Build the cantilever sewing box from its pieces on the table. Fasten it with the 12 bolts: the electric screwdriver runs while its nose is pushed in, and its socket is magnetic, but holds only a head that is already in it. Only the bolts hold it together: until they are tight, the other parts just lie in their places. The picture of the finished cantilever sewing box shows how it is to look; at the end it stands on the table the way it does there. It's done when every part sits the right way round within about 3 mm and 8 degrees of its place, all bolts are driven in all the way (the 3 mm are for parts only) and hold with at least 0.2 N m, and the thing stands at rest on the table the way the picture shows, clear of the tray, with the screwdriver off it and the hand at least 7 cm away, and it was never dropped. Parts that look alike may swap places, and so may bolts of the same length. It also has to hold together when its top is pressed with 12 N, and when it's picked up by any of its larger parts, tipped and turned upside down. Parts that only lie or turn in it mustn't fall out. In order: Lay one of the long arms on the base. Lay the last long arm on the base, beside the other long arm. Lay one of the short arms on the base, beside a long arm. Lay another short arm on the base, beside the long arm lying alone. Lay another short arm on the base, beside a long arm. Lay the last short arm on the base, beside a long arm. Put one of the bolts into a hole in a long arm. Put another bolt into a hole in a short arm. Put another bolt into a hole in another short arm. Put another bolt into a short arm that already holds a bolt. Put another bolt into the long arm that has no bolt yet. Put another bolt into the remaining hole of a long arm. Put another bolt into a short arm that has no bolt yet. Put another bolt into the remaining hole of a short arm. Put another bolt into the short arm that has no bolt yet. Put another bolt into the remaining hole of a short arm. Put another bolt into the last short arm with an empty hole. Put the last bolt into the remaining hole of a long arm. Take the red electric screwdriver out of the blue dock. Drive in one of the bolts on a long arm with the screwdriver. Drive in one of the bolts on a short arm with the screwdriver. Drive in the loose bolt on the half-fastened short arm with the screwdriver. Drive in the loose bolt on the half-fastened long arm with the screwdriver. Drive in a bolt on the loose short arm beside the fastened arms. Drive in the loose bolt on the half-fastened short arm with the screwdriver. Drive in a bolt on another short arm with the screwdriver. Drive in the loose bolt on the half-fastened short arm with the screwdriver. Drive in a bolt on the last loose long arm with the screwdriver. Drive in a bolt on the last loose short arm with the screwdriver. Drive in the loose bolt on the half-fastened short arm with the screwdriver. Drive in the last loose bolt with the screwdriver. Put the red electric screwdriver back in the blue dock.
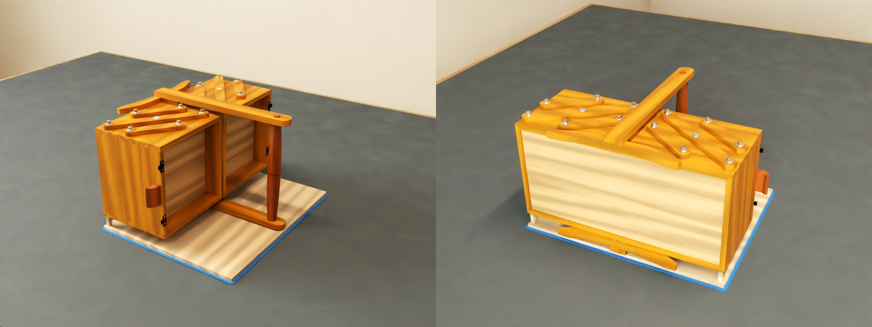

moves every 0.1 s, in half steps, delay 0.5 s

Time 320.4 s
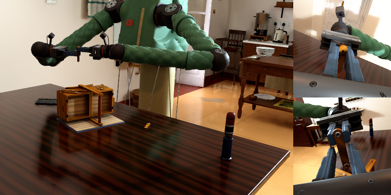C516 R413574696598501479479500402024e346603831 L411568697403500522522500597014e591570688

hold
hold
hold
hold
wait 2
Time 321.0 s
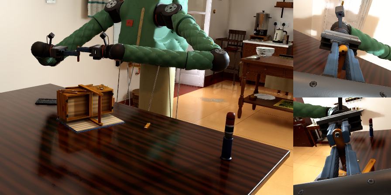C516 R413574696598501479479500402013e346603831 L411568697403500522522500597014e591570688

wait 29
L500496502500500500515
hold
hold
hold
L506498503
L528500499
R498506502 L553508492494500497500
R494526499498500504500 L575522485485500492500
R489542495500500516500 L583534484476500485500
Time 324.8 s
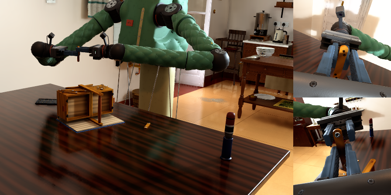C516 R413574696598501479479500402013e346603831 L411568697403500523523500597029e591570688

R487550495503500540500 L583542484465504478500
R489550495503498562500 L581546484456506473504
R493546495503496572500 L577550487452510470500
R495546495503494574500 L579552484452512468500
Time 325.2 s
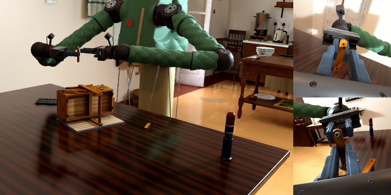C516 R413575696598502479479500402013e346603831 L419570695403503522522503597029e597570691

R497544494505494574500 L576554483454516467500
R499542494507494572500 L573554483456518467500
R497544494507492572500 L570554481456520467500
R497544494509490571500 L569556484458522469500
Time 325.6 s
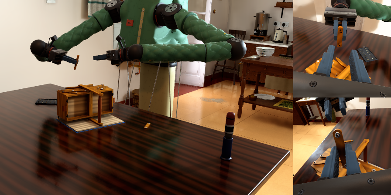C516 R411586694593532480481495402013e341595829 L437580691405524521527524593029e612556694

R497544494509490571500 L571560485460526467500
R500544496511488571500 L571560485461528464504
R498548496512488567500 L567560486463530464500
R499544494510492553500 L565560484466532466500
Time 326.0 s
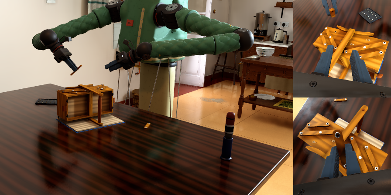C516 R411596693564575486490491401013e334575820 L453592687416551519545545577033e622544698

R500542496506496532500 L566562482468536466497
R500532498 L565560484472536465500
R500518502 L563560488473536463500
L561562489475536463500
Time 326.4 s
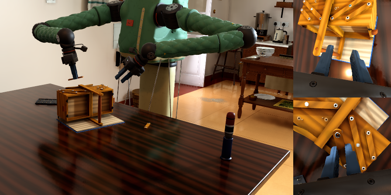C516 R411607691520598496502496400013e337558806 L468605683435574515569551552033e626541700

L561566489477540462500
L561568489482540464500
L561572489486538463500
L557572491490532469500
